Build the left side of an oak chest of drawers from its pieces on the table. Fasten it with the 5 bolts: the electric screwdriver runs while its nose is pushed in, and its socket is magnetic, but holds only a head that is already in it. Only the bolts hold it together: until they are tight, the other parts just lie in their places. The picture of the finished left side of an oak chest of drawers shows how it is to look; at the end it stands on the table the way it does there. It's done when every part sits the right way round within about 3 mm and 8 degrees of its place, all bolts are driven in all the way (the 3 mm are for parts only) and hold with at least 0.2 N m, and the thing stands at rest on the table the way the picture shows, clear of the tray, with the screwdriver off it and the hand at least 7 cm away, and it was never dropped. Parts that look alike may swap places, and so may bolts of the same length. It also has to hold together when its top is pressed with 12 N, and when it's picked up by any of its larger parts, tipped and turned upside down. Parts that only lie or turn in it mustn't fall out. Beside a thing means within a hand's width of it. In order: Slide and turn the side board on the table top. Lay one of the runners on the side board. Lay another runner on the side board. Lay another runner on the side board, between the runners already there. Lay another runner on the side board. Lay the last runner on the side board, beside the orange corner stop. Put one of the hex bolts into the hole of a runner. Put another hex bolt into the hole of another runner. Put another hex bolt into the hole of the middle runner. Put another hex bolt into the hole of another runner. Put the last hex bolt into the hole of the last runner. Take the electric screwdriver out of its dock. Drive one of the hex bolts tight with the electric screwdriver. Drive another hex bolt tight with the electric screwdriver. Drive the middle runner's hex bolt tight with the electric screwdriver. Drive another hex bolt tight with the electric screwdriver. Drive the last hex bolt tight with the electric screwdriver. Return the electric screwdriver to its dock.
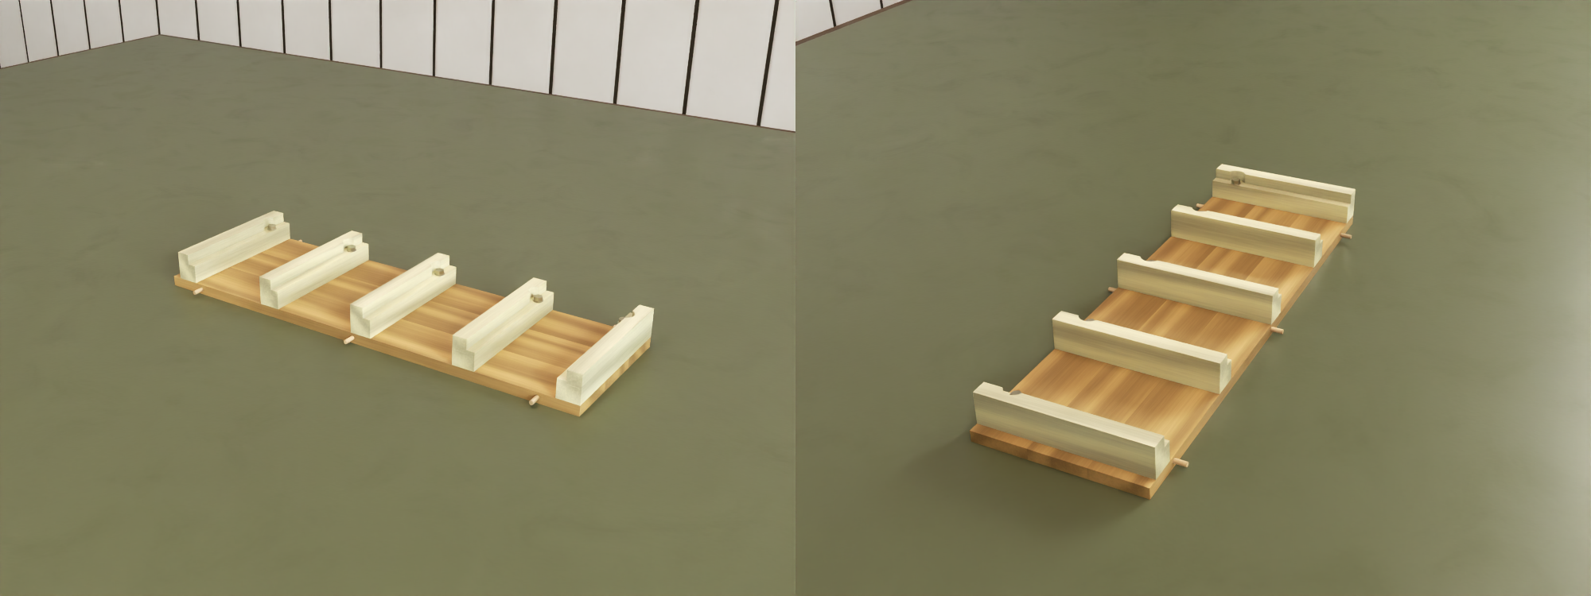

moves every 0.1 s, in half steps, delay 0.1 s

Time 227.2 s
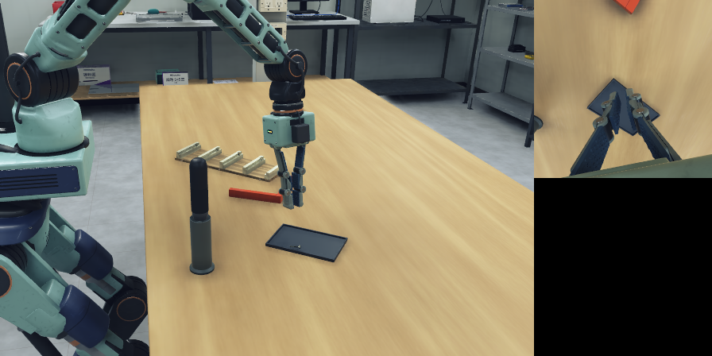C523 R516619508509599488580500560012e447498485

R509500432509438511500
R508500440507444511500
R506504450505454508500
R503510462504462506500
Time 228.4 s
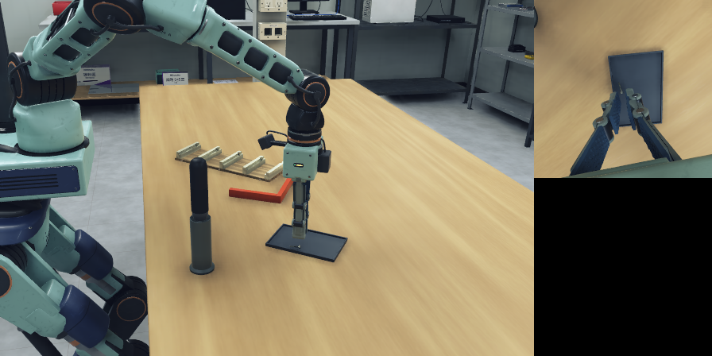C523 R519624487500600502525498597012e444512463

hold
hold
R500502498
R500510496
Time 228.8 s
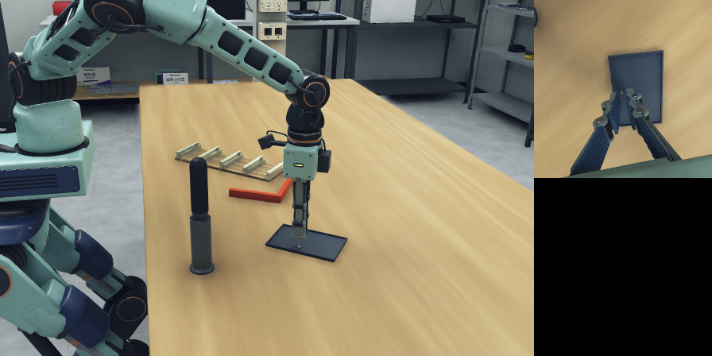C523 R519624487500600502525498597012e444512463

R498522494
R500528496e507520492
R500528498
R500522500
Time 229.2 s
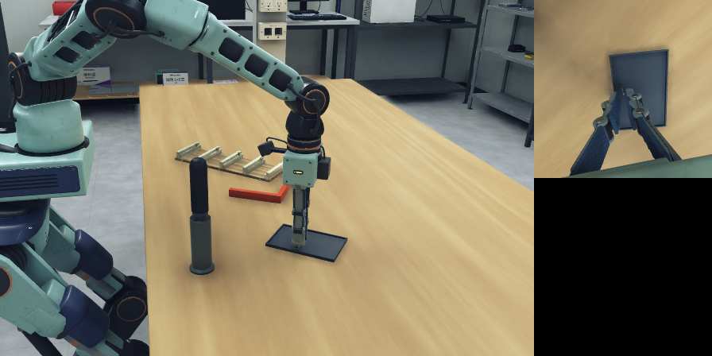C523 R519628486500600502525499597012e445515462

R500512500
R500506500
hold
R500506500500500500488
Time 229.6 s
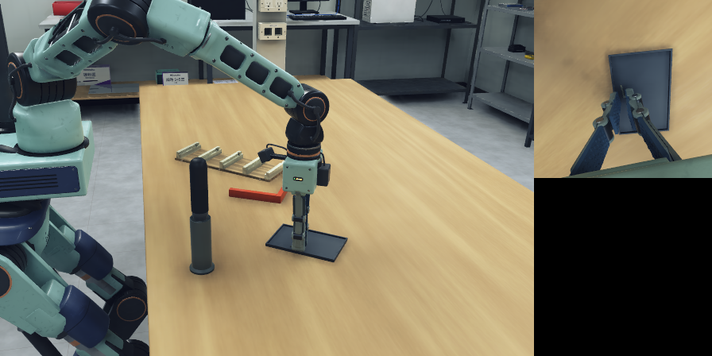C523 R519630486500600501525499597012e446516462

hold
hold
hold
hold
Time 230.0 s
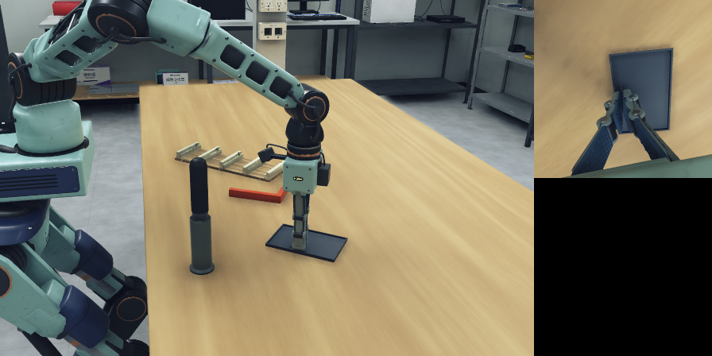C523 R519630486500600501525499597000e446516462

hold
hold
hold
hold
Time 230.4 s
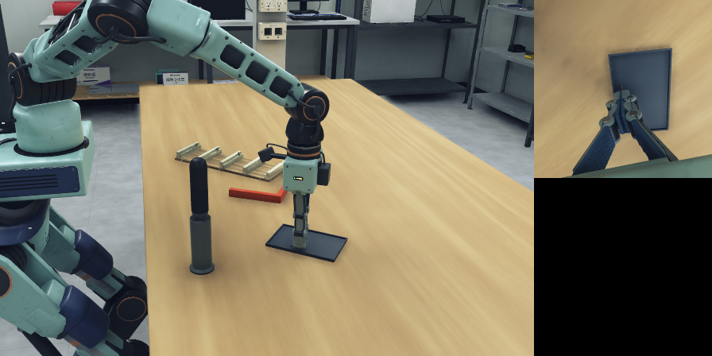C523 R519630486500600501525499597000e446516462

hold
hold
hold
hold
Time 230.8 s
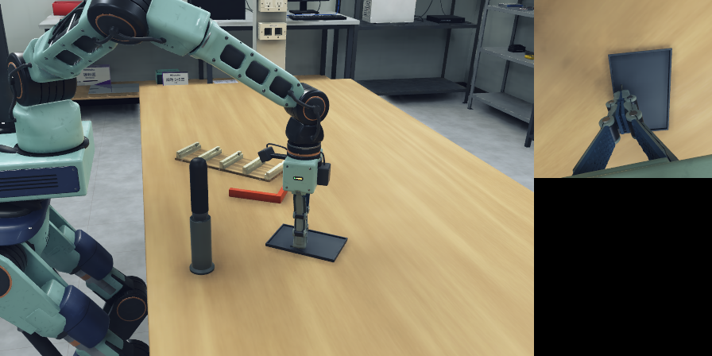C523 R519630486500600501525499597000e446516462

hold
hold
hold
hold
